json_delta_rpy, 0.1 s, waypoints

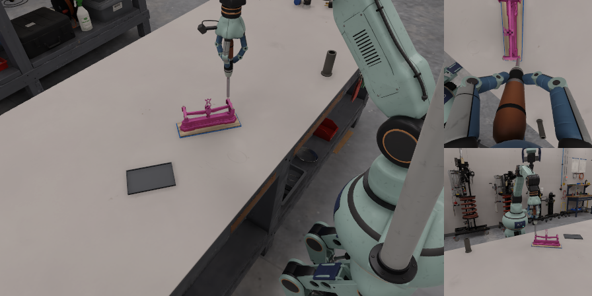R 554 -118 239, -1 6 -100, 39 -92 -6, 22, tips 0 -25 144, 15 8 142, -14 7 142. Base. Camera -14 659 836, 42 -54 -73, -79 -61 -1

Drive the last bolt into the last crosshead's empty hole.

{"arm": {"position": {"x": -0.1, "y": 0.0, "z": 0.7}, "rotation": {"roll": 0.1, "pitch": -0.4, "yaw": 0.0}, "grip": 0.06, "thumb": {"thumb_x": 0.0, "thumb_y": 28.9, "thumb_z": -16.8}, "index": {"index_x": -19.0, "index_y": -16.1, "index_z": -15.0}, "middle": {"middle_x": 19.0, "middle_y": -17.0, "middle_z": -15.0}}, "base": {"forward": 0.1, "left": 0.0, "turn_left": 0.0}}
